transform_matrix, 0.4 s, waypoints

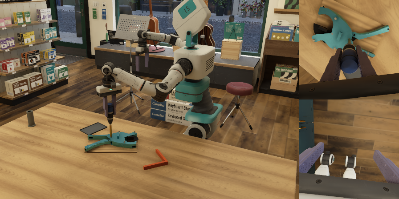R 485 -64 253, 0 0 -100, -1 -100 0, 128. L 286 652 189, 0 -1 -100, 48 88 -1, 35. Base. Camera -594 1847 868, 43 -82 -37, -88 -47 1
right matrix: 1.000 -0.007 0.000 0.485 -0.007 -1.000 0.003 -0.064 0.000 -0.003 -1.000 0.253; gripper: 0.128
left matrix: -0.875 0.484 0.001 0.286 0.484 0.875 -0.007 0.652 -0.005 -0.006 -1.000 0.189; gripper: 0.035
base: 0.000 0.000 0.000

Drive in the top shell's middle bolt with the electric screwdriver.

right matrix: 1.000 -0.007 -0.001 0.485 -0.007 -1.000 0.002 -0.064 -0.001 -0.002 -1.000 0.253
left matrix: -0.876 0.483 0.000 0.286 0.483 0.875 -0.008 0.652 -0.004 -0.007 -1.000 0.182; gripper: 0.025
